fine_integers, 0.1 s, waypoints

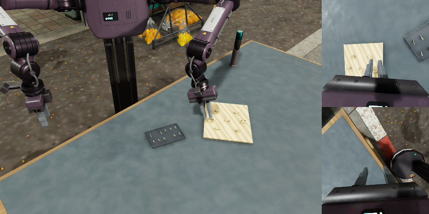R 504 -330 155, 0 0 -100, -100 0 0, 44. L 543 294 72, 35 20 -92, -45 -82 -35, 13. Base. Camera 1271 -79 772, -75 18 -64, 24 97 -1
50404,-33030,15539,-22179,22206,2,4398,54255,29432,7152,-27136,7583,-4169,1304,0,0,0

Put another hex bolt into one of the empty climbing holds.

50427,-33087,15560,-22102,22284,35,4481,53587,22860,7117,-27319,4651,-7724,1303,-2,-1,-2
